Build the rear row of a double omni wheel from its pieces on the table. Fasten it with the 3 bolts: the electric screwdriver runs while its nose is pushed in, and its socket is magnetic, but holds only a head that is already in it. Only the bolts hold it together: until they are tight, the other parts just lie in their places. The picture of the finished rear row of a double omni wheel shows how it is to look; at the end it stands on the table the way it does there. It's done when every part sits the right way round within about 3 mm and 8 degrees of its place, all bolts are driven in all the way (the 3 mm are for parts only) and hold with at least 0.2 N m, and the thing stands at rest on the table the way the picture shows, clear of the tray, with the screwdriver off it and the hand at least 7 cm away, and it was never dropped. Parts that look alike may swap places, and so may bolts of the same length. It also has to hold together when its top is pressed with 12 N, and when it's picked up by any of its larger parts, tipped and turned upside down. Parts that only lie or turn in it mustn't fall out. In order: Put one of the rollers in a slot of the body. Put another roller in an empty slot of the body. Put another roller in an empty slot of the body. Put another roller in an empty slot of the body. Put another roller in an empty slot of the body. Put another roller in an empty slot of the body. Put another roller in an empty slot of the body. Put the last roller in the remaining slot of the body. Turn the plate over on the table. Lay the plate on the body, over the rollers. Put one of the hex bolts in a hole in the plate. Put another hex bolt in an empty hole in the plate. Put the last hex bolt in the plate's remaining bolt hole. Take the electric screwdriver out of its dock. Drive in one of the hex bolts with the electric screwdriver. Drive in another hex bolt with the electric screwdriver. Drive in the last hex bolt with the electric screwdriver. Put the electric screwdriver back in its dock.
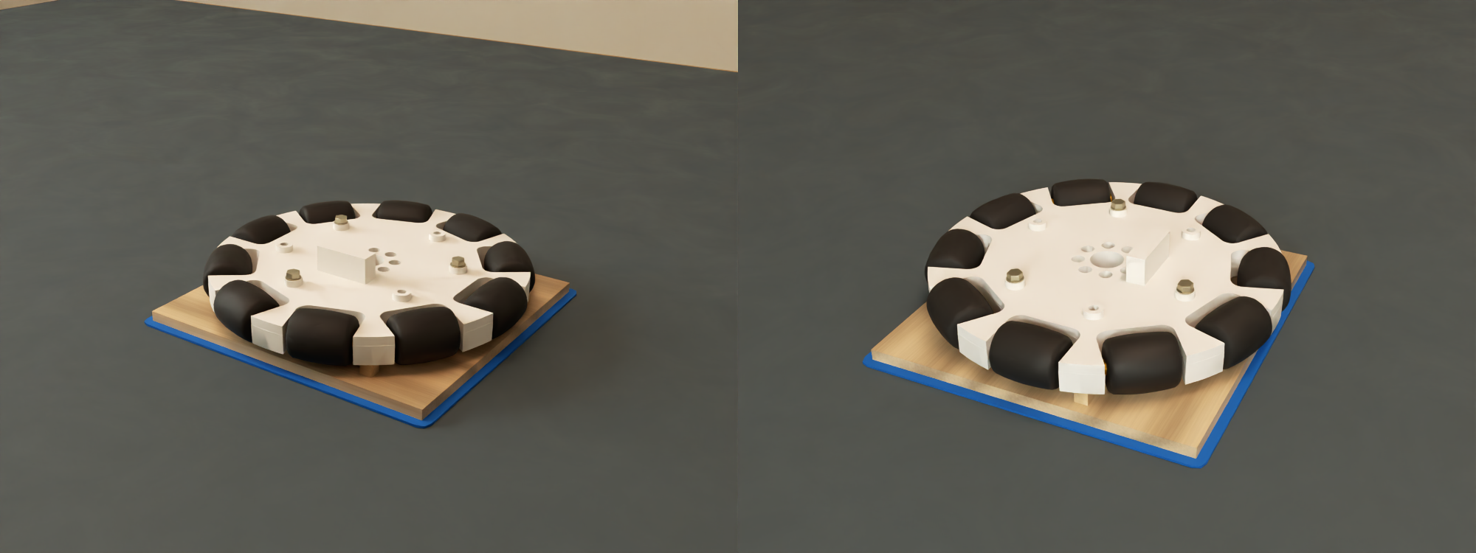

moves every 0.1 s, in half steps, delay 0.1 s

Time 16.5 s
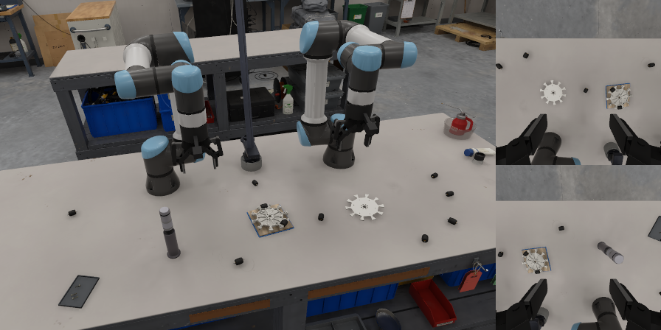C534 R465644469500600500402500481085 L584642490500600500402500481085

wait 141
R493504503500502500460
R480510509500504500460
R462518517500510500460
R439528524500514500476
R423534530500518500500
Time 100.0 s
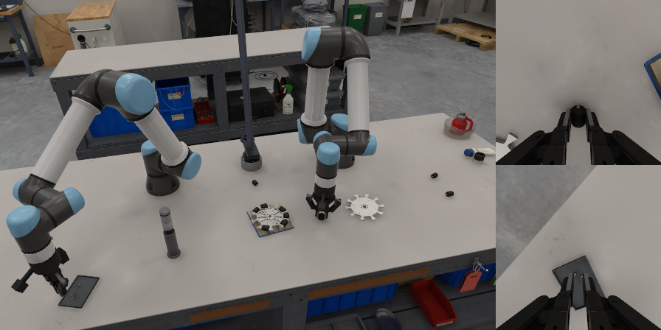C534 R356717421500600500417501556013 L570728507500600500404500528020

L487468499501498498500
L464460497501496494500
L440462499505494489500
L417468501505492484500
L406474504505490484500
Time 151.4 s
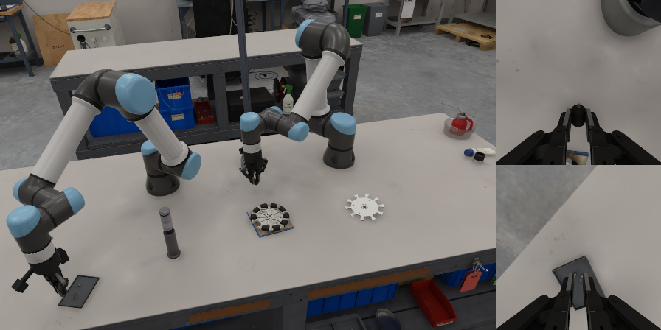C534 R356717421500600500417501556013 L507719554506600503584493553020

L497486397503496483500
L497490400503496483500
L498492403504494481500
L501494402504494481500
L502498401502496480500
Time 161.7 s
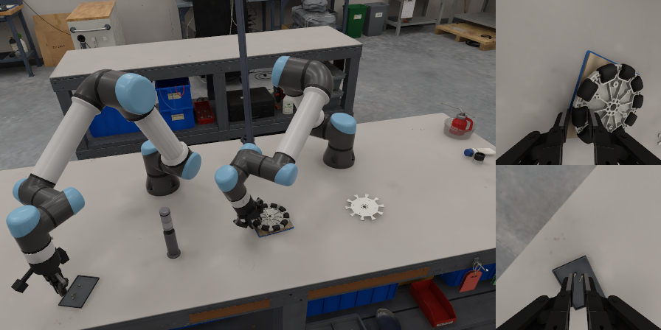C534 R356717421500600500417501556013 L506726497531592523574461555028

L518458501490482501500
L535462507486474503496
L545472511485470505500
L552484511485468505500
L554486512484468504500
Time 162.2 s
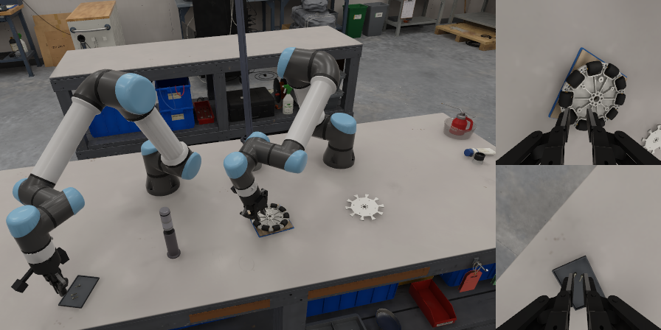C534 R356717421500600500417501556013 L512717498525595519564469570024

L554488512485468505500
L550490514487466506500
L552494515487466506500
L551494517487468506500
L552496518489468507500
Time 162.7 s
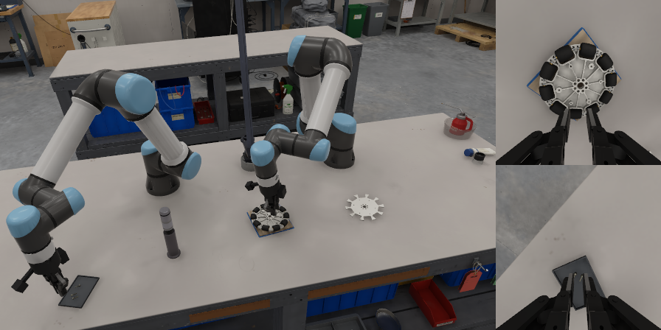C534 R356717421501600500417501556013 L526714501515598513540482590024

L552496515489466507500
L553496513489466507500
L553494513490466508500
L552494515493466508500
L552496515492466509500
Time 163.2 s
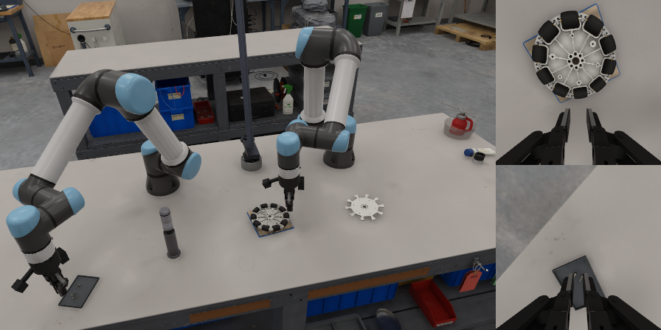C534 R356717421501600500417501556013 L540713505505600506510494599024

L550496514492466509500
L549494511494466510500
L552494511494466510500
L553496513494466510500
L550496514495466511500
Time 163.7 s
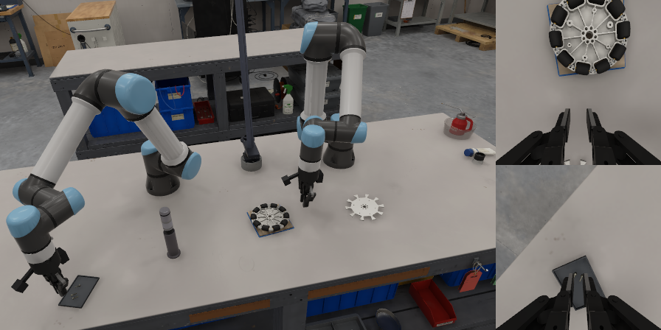C534 R356717421501600500417501556013 L554711509494600499478500597024

L547496515497468512500
L547498515498468511500
L552500515498466511500
L556500515499466513500
L556498515499466513500
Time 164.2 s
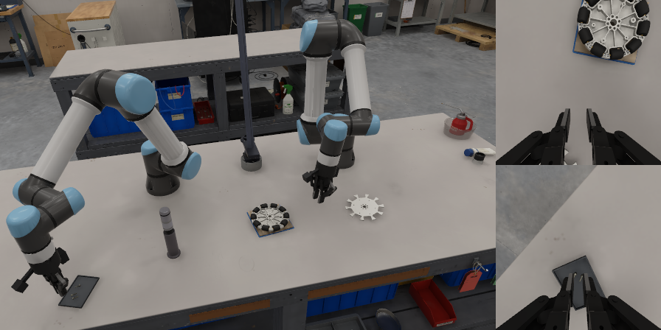C534 R356717421501600500417501556013 L568711513484598492448499586024

L554498514501466514500
L554496514501466514500
L553496513501468514500
L553498516502468515500
L555502517504468516500
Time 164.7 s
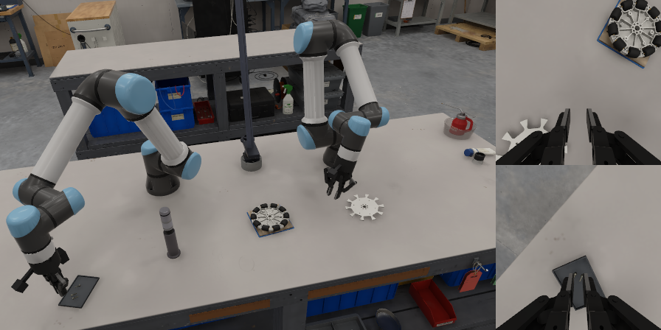C534 R356717421501600500417501556013 L583710517474595485425490565024

L553502513504468516500
L553500513504468516500
L552498515504468516500
L551498517506470518500
L551500517507470519500
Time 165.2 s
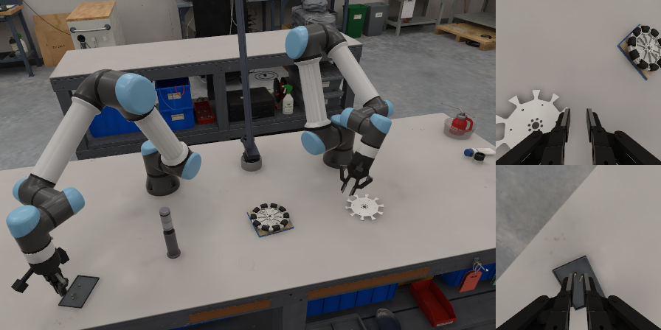C534 R356717421501600499417501556013 L597710521464591478412474540024

L552500518507470519500
L553498520507470519500
L552498518509472520500
L554500514509472520500
L553502513511472521500
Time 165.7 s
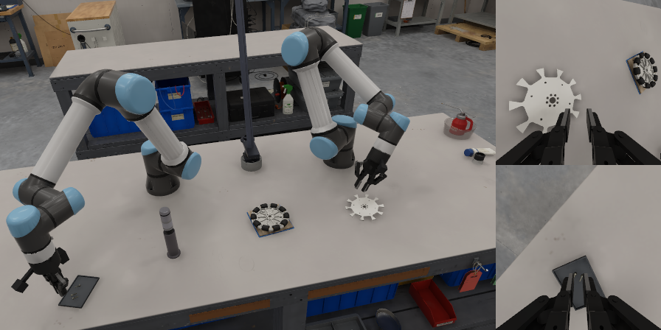C534 R356717421500600499417501556013 L612709526455585472411456512024

L551502512511472521500
L552504515511474521500
L553504516513474522500
L553506516513474522500
L552506515513476522500
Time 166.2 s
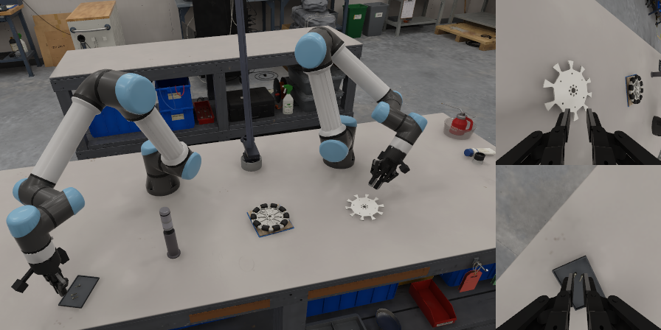C534 R356717421500600500417501556013 L626710530446578467422439485024

L546504514512478519500
L538506511510482518500
L528510508507486511500
L517514506505492508500
L510512503502496504500
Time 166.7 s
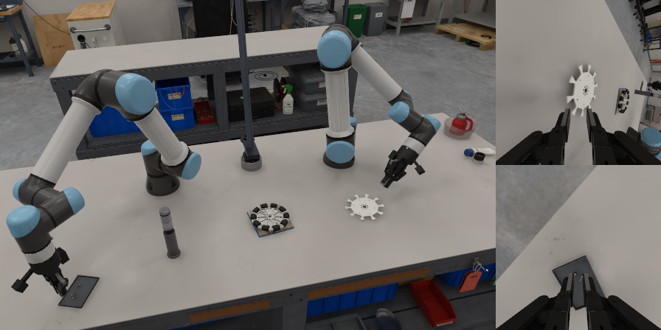C534 R356717421500600500417501556013 L637712533440571463438430465024

hold
hold
L500500500
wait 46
L498506499
L492522498
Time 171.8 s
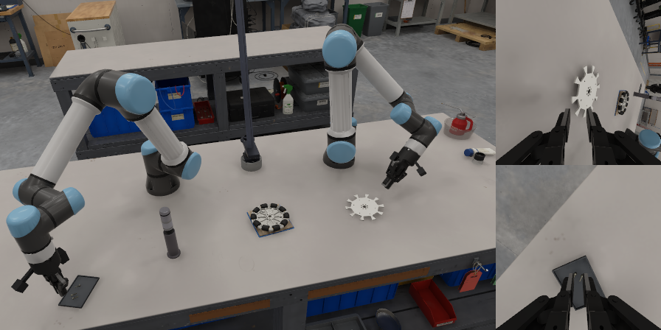C534 R356717421500600500417501556013 L639713534440571462440429463024

L483538494
L476554490
L472552485
L466538482500500500500
L470520484
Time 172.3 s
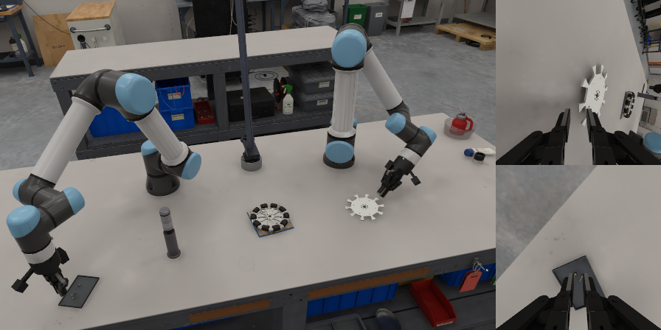C534 R356717421500600500417501556013 L634724531439570463440429463024

L479508488
L489500491
L494496494
L496492495
L497486498
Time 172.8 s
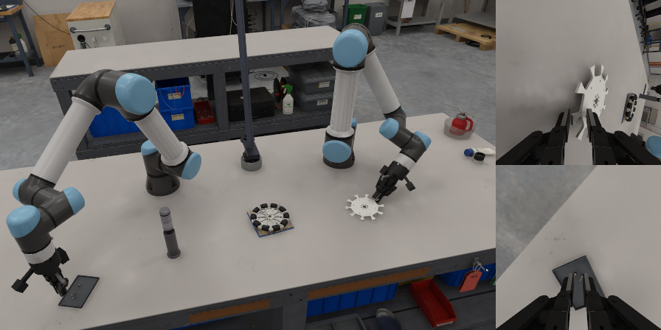C534 R356717421500600500417501556013 L629726528439570463440429463024

L497480498
L495474497
L491468495
L490464494
L489464495
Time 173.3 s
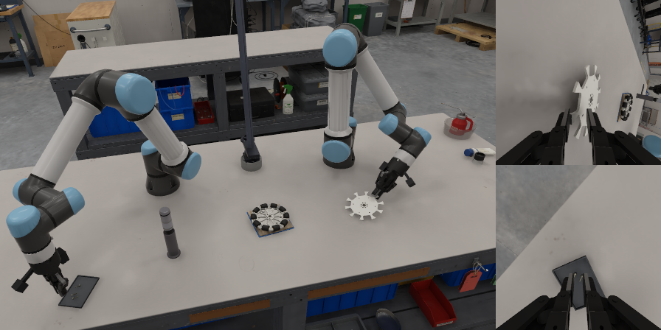C534 R356717421500600500417501556013 L628721527440571463440429463024

L486462492
L483464490
L481468489
L483472490
L486478492
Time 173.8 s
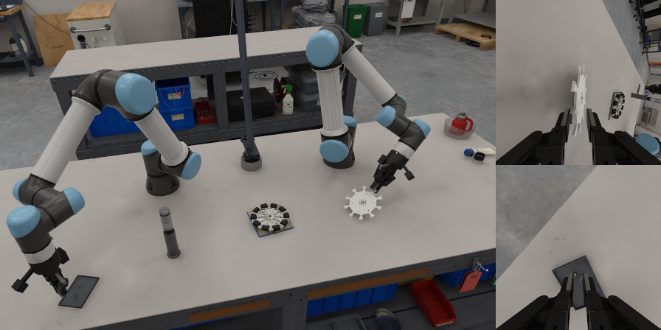C534 R356717421500600500417501556013 L623711525440571463440429463024

L491486495
hold
hold
L500500500500500500476
hold
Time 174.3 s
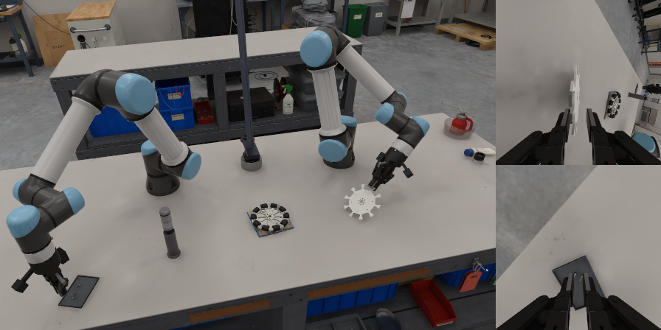C534 R356717421500600500417501556013 L621707524440571463440429463024

hold
hold
hold
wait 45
L497496498502500497500
L491486495505500491500
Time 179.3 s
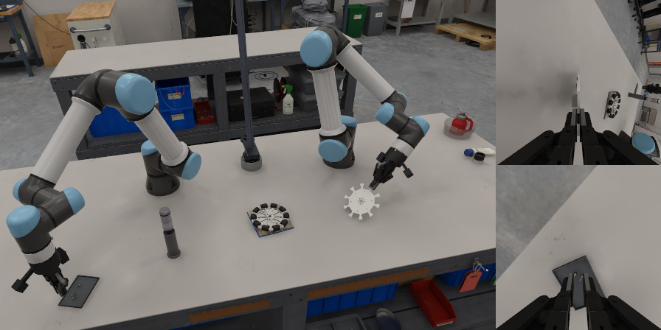C534 R356717421500600500417501556013 L621707524440571463440429463003

L485476491510500483500
L478468487513500478500
L472466481517500473500
L470468477519500469500
L466472475517500468500
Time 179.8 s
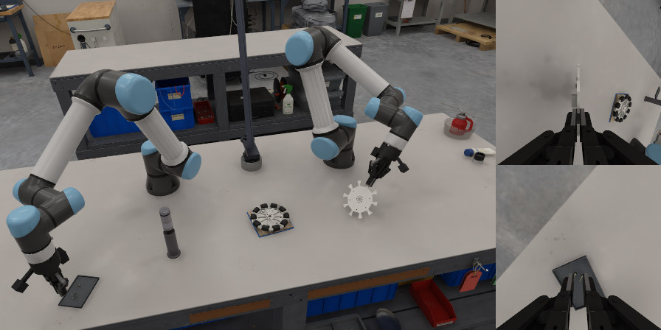C534 R356717421500600500417501556013 L615700520455585473427447456003

L464476474517500468500
L462482474519500469500
L460488478519500469500
L460492478519500469500
L458490477519500469500
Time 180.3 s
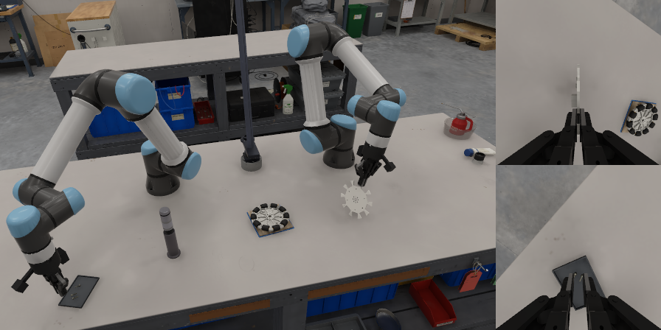C534 R356717421500600500417501556013 L605695514483598490416480449003

L458492477519500469500
L456498476520500468500
L458502477520500468500
L461504476519500469500
L461508476519500469500
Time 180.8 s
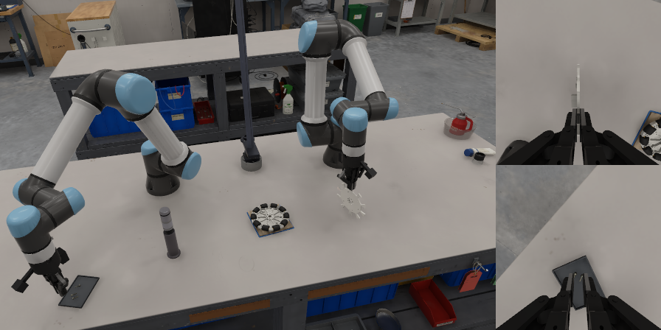C534 R356717421500600500417500556013 L593694507513599508416516448003

L461514476520500468500
L462520477520502468500
L464526478521500469500
L468526480518500471500
L471526482516500474500
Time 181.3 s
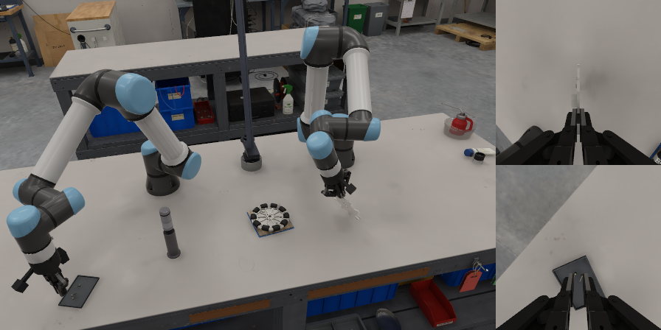C534 R356717421500600500417500556013 L583699501542587525425549454003

L478522487512500479500
L483520490512500484500
L486516492508500486500
L490516494506500490500
L493512496505500491500
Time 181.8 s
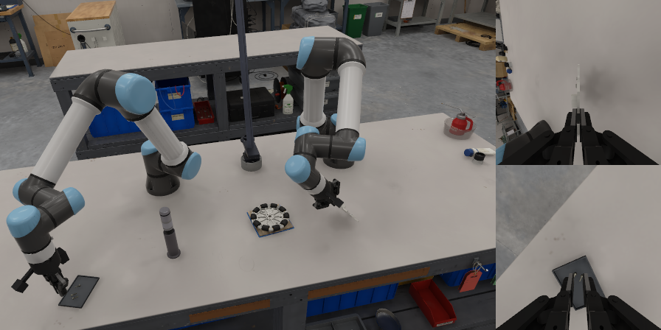C534 R356717421500600500417501556013 L578704498556576533435565460003

L495510497506500494500
L495508497503500495500
L497506498502500497500
L497506498502500497500
L498506499
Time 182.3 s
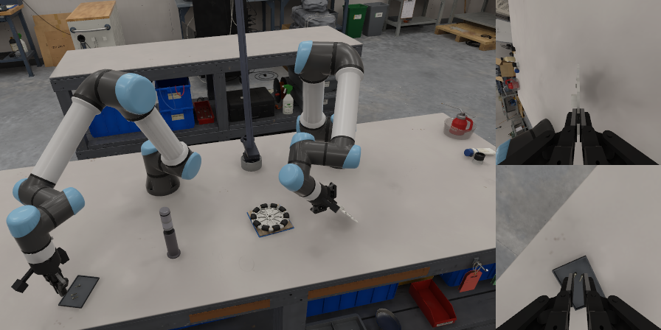C534 R356717421500600500417501556013 L576706497560571536439570463003

hold
L502504501500500500500
hold
hold
L501502503
hold
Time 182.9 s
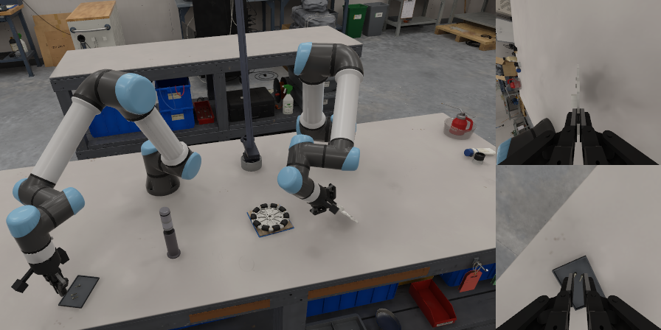C534 R356717421500600500417501556013 L576707497561570537440571464003

hold
hold
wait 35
L502502501499500502528
hold
hold
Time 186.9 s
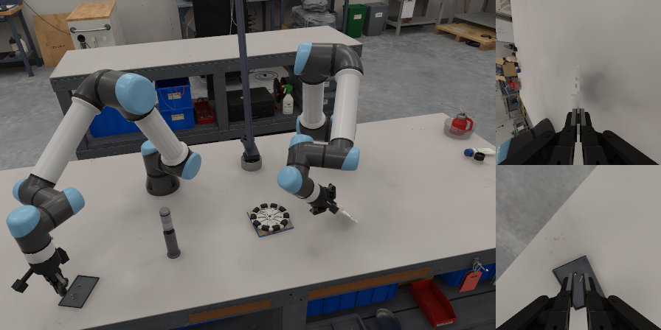C534 R356717421500600500417501556013 L576707497561570537440571463008

hold
hold
L495506497499500502500
L491514492497500505500
L486524489495500509500
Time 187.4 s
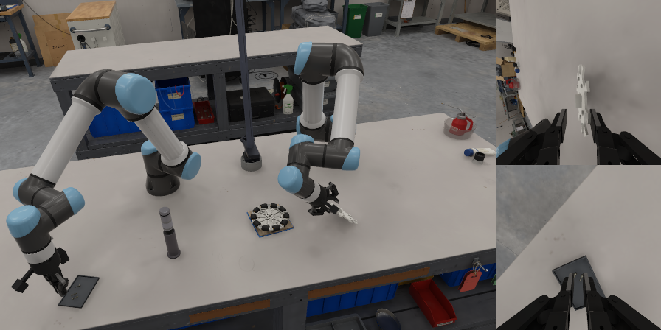C534 R356717421500600500417501556013 L576708497560571536439570463034

L485528491494500510500
L486532492493500512500
L488534493493500512500
L490534494493500512500
L490534494493500512500
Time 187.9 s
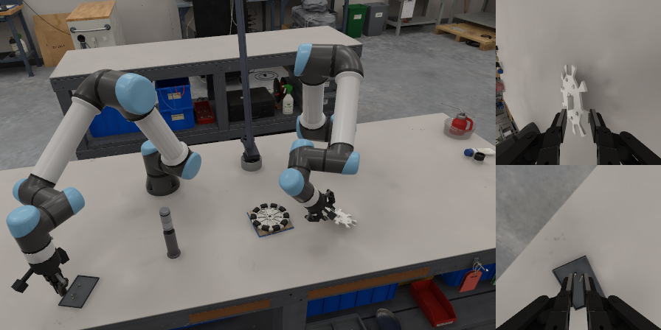C534 R356717421500600500417501556013 L572716494553578532433562459034

L491532495494500510500
L493530496494500510500
L497526498495500509500
L499520497496500507500
L499514497497500505500
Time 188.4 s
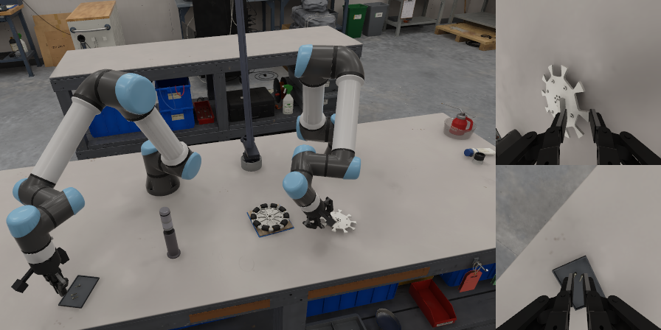C534 R356717421500600500417501556013 L570724493546584528428554456034

L498512499497500505500
L497508501
L497504498
L494502499497500501500
L494500499
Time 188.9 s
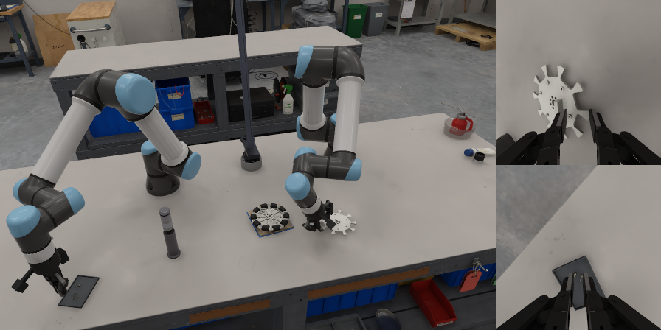C534 R356717421500600500417501556013 L570727493543586527426551455034

L494498499
L495500497
L495502497
L493500496
L492496498
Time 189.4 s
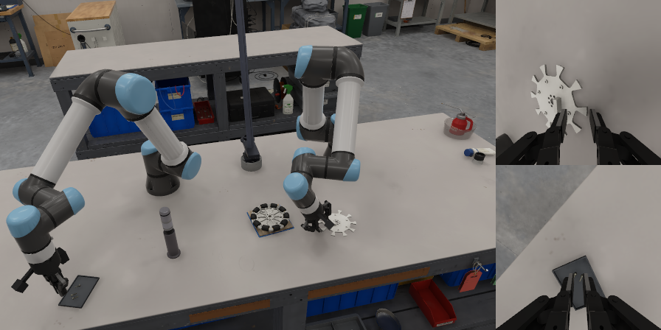C534 R356717421500600500417501556013 L568727492543587526426550455034

L492490498
L490474494
L486456492498500503490
L497454501493500512500
L514464511487500522500
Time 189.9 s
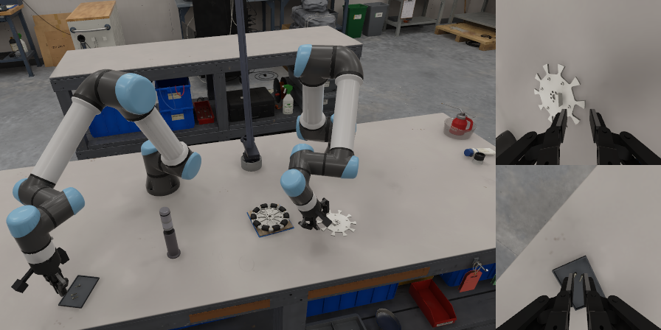C534 R356717421500600500417501556013 L565721491542587525426549454029

L529480518482500529500
L535486519481500531500
L537490520481500531500
L534492518482500529500
L527492517484500526500
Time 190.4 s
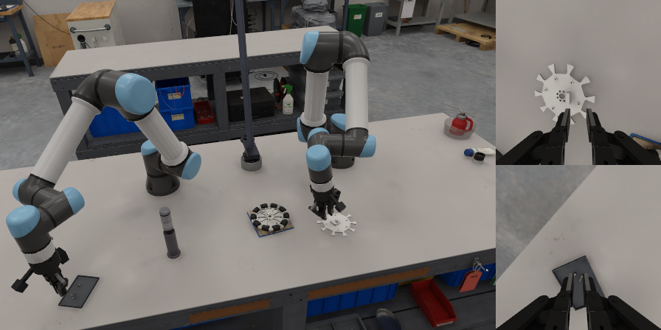C534 R356717421501600500417501556013 L572715495519598511417522449024

L524492515487500522500
L519496511491500515500
L512498507494500510500
hold
L502500501
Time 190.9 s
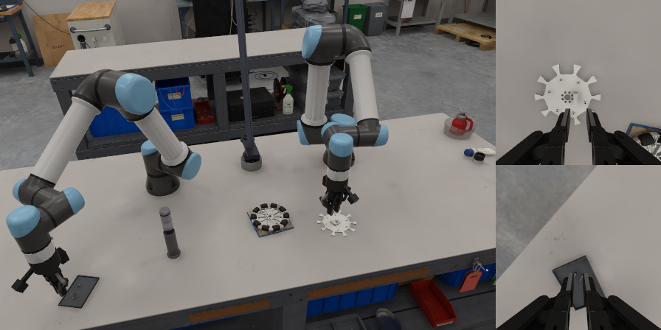C534 R356717421501600500417501556013 L578714498501600501415502448024

hold
hold
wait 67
L500502500
L502512501
L503524502
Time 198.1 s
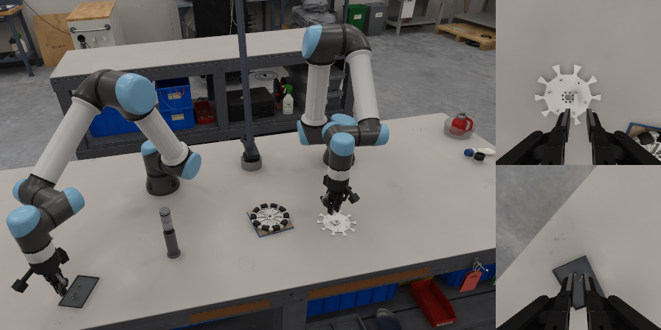C534 R356717421500600500417501556013 L578714498500600500415500448024

L506538501
L509548501
L507546500
L502538501499500502500
L497524501
